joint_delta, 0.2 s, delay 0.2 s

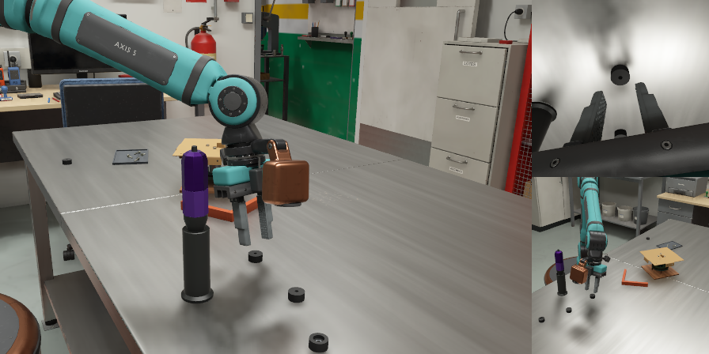R joints 44 17 96 -9 58 41, 599 -568 48, 3 -22 -98, 99 15 0, 36. Base. Camera 196 -1273 398, 49 82 -29, 86 -51 2

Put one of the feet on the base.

R461458597259330707500 B500500500
